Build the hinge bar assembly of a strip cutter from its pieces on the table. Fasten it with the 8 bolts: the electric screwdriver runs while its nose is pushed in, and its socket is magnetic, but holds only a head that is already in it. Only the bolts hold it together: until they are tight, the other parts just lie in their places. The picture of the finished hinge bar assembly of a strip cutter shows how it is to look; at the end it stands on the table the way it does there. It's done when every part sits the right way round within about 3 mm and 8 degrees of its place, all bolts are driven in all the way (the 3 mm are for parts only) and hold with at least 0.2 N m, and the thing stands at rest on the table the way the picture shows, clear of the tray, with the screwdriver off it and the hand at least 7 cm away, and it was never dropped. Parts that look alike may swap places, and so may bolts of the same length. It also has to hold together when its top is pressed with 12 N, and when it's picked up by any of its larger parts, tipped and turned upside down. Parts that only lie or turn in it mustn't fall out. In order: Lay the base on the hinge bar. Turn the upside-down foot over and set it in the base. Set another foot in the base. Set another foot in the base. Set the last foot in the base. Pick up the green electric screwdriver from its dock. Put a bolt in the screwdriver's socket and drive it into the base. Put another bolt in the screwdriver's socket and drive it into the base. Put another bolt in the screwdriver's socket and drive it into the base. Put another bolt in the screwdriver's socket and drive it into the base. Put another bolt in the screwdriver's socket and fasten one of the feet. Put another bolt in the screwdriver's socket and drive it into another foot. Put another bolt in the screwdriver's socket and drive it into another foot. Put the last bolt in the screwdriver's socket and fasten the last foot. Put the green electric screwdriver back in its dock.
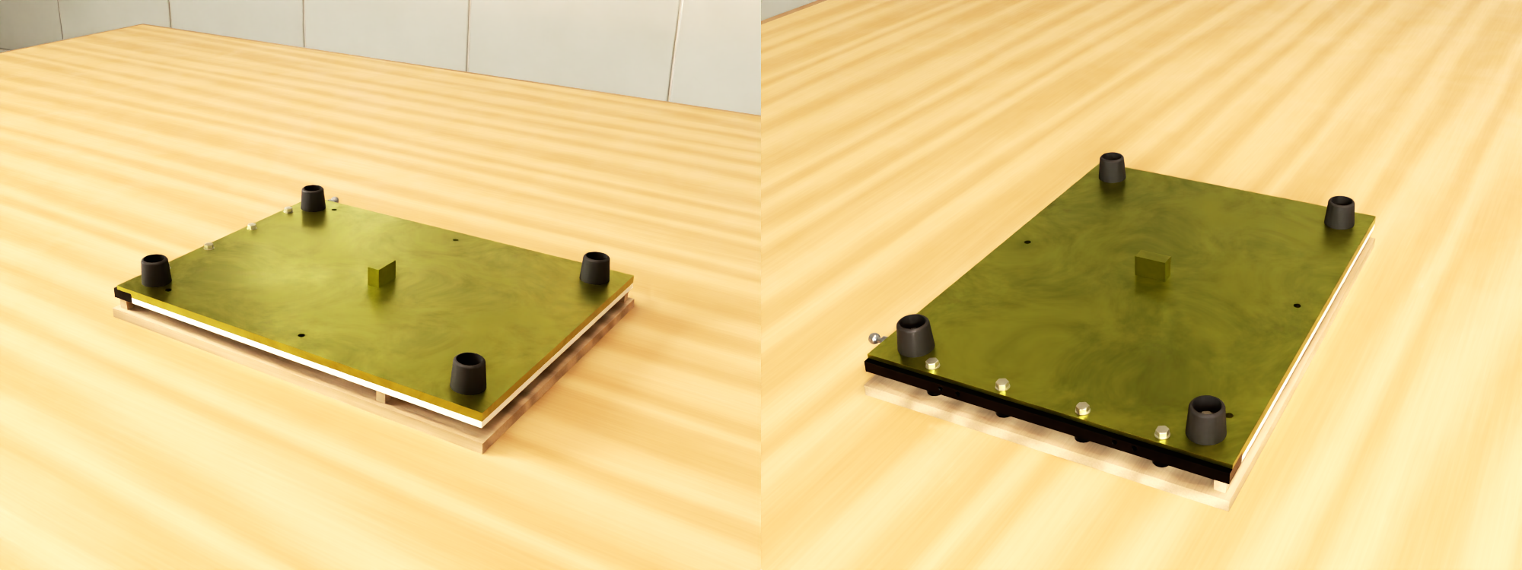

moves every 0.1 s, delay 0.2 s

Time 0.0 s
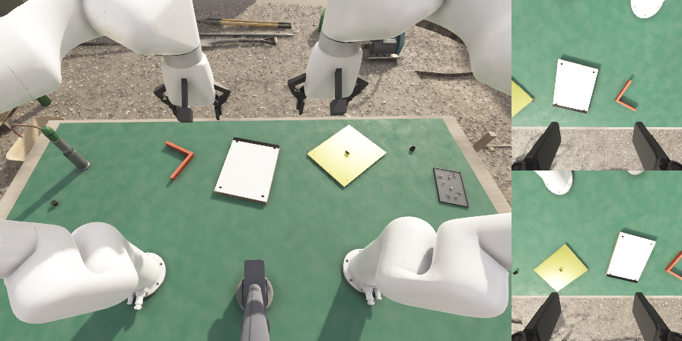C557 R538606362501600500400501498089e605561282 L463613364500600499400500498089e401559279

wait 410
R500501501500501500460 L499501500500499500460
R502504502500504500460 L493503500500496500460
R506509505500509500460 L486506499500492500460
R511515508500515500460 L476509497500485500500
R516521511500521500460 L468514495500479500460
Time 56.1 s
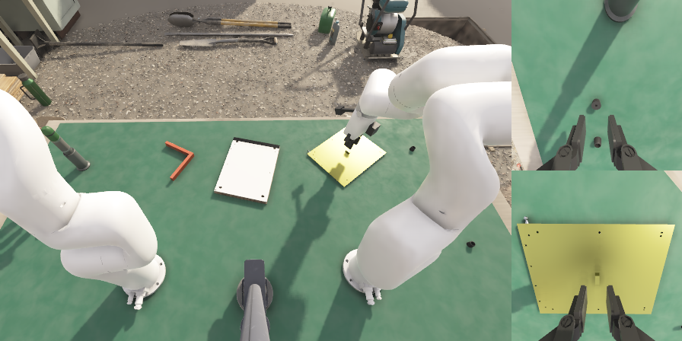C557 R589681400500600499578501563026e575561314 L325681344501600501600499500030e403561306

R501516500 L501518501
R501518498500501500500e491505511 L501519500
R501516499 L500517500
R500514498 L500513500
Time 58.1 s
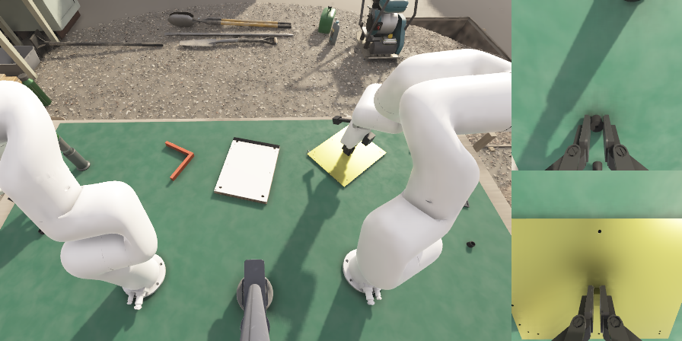C557 R590693399500600500578500562007e571565321 L325693344501600501600499501017e400565316

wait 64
R500498500
R500495500
R500490500
R501483503500500500500
R500476503
R497474502500502500500
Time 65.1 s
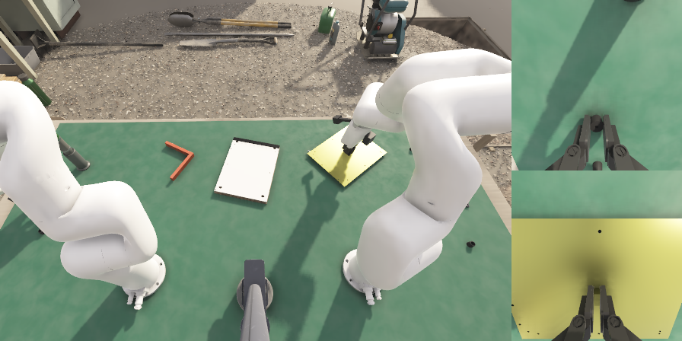C557 R590690399500600499578501562007e572564319 L325693344501600501600499501017e400565316

R494476499500504500500
R489483496500508500500
R484487496500513500500
R477492496500515500500
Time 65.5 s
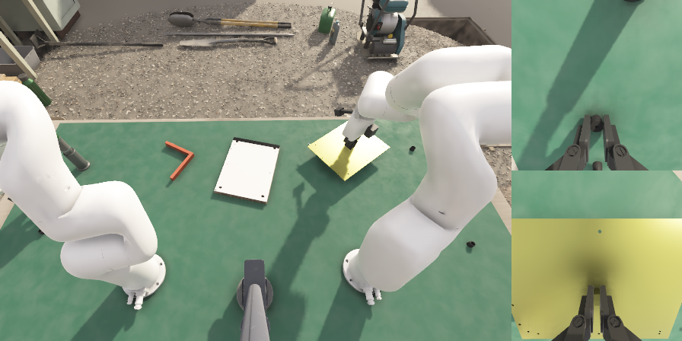C557 R587681398500600500583500556007e575561312 L325693344501600501600499501017e400565316

R474494496500517500500
R473497494500519500500
R472498495500519500500
R472498495500519500500
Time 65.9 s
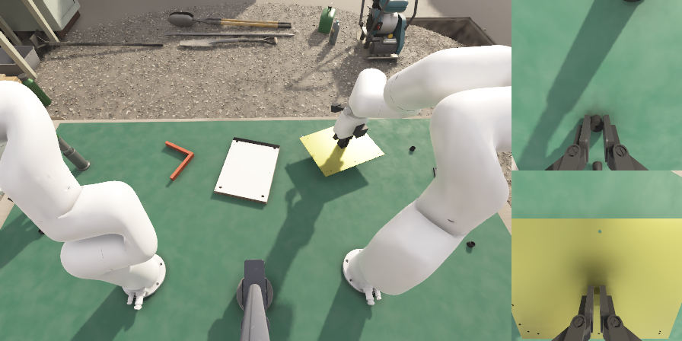C557 R577679396500600499595500532007e576560308 L325693344501600501600499500017e400565316

R471496495500519500500
R472497494500519500500
R472498495500519500500
R472499494500519500500
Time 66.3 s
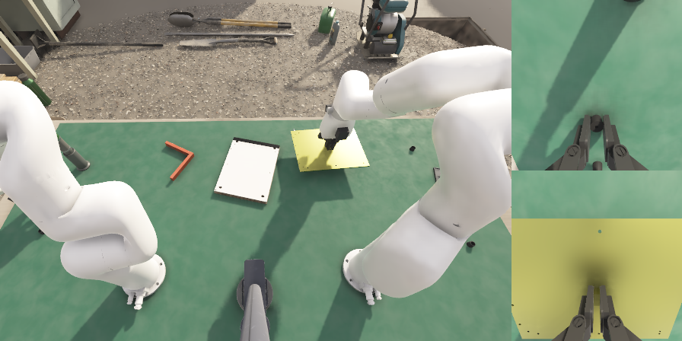C557 R564678394500600500600500502007e575559307 L325693344501600501600499501017e400565316

R475498495500519500500
R473498494500520501500
R472498495500520500500
R471498495500519500500
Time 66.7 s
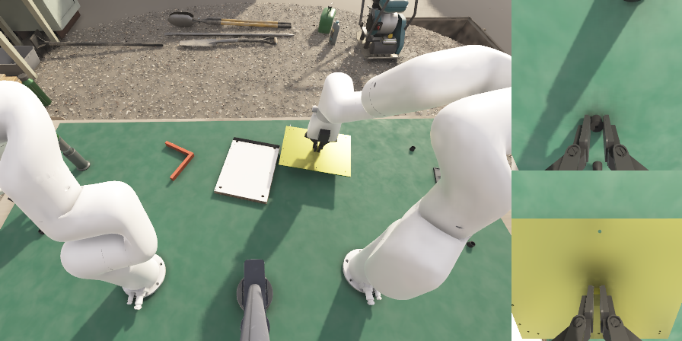C557 R553679391499600500596501472007e573559306 L325693344500600501600500501017e400565316

R472498495500519500500
R472498495500519500500
R473498495500520500500
R472498494500520500500
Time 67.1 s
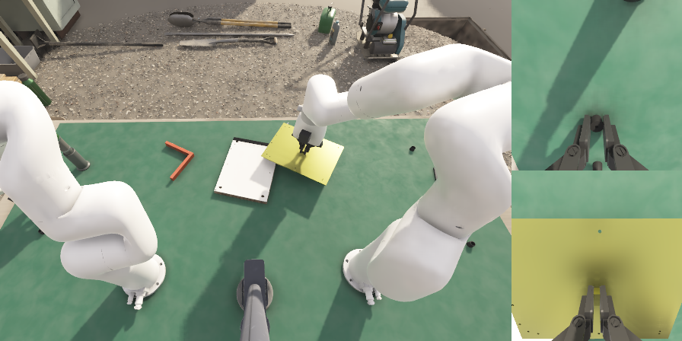C557 R540679389499600500583500445007e570560306 L325693344500600501600500501017e400565316

R472498494500519500500
R472497494500519500500
R473497495500520500500
R473498494500520500500
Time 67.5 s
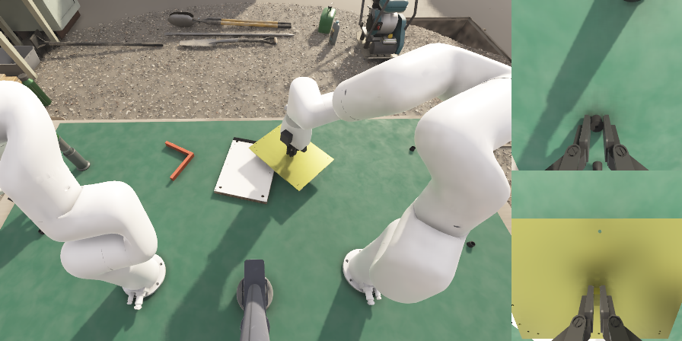C557 R528678387500600500563500422007e567561307 L325693344500600501600500501017e400565316

R473498495500519500500e487503499
R472497495500519500500
R472497495500519500500
R472497496500520500500
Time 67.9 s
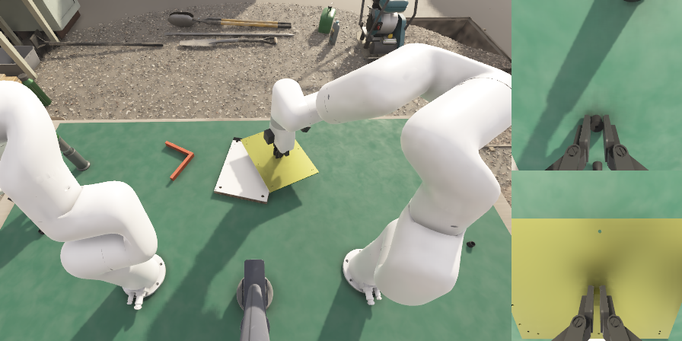C557 R516678384500600500536500407007e561562306 L325693344500600501600499501017e400565316

R470498497500520500500
R471498496500519500500
R471499494500519500500
R474500495501517500500
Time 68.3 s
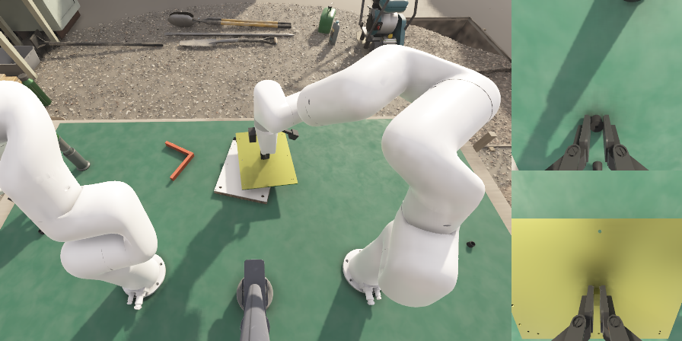C557 R504678382500600500505500400007e555564307 L325693344500600501600500501017e400565316

R478502495500515500500
R484505497500512501500
R489509498500507501500
R495511499500504500500
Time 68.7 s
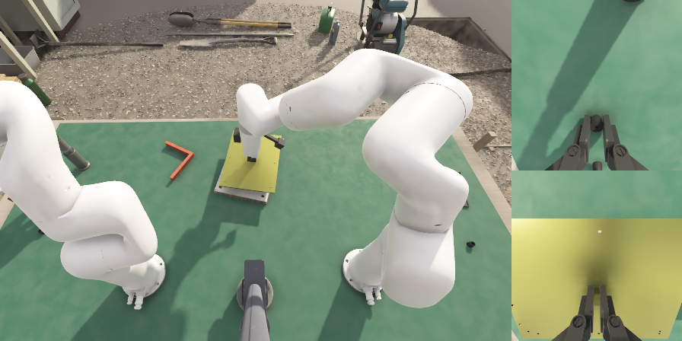C557 R494680380500600500482500402007e550566307 L325693344500600501600500501017e400565316

R498510500
R501508500
R501505499
R500503499
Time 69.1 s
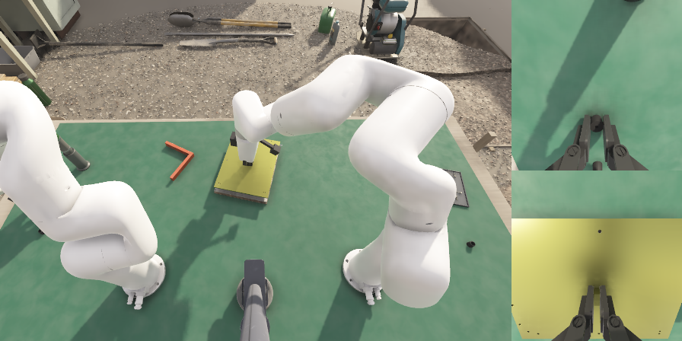C557 R493685380500600500478500402007e546568308 L325693344500600501600500501017e400565316

hold
hold
hold
R500497500
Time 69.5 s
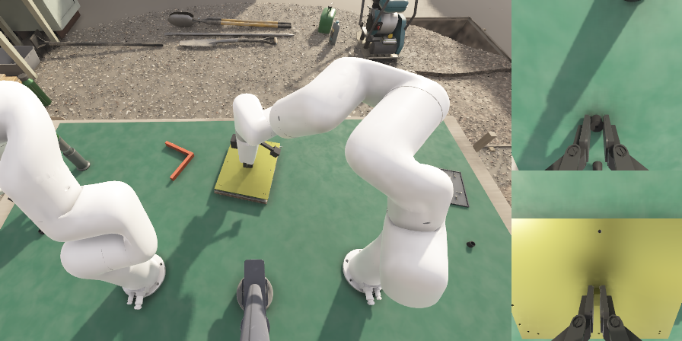C557 R493686380500600501478500402007e546569308 L325693344501600501600499501017e400565316

hold
hold
R500498500500501500500
hold
hold
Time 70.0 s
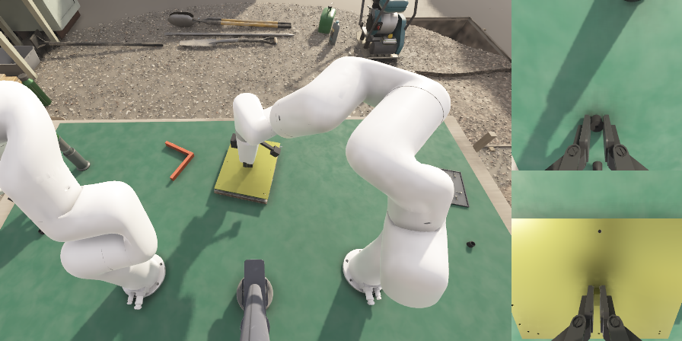C557 R493686380500600501478501402007e546569308 L325693344501600501600499501017e400565316

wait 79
R500499500
R500500500
R499501499
R499501499
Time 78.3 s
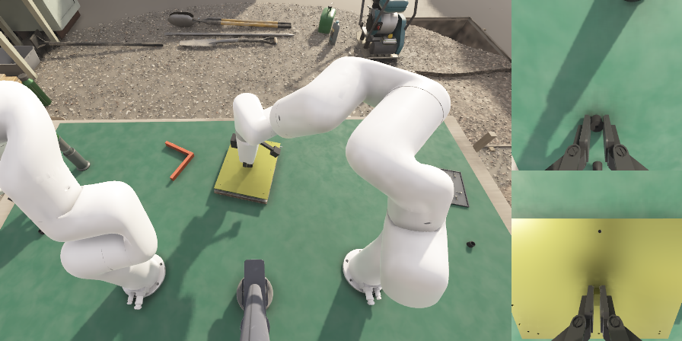C557 R493686380500600501477501403007e546569308 L325693344501600501600499501017e400565316

R499501498
R500501499
R500501499
R500501500499500500500
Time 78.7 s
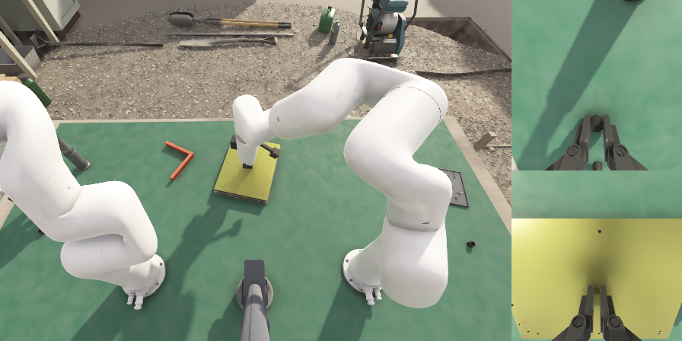C557 R492688379500600501477501403007e545569308 L325693344501600501600499501017e400565316

R500501500
R500500501
R500499502
R500500502
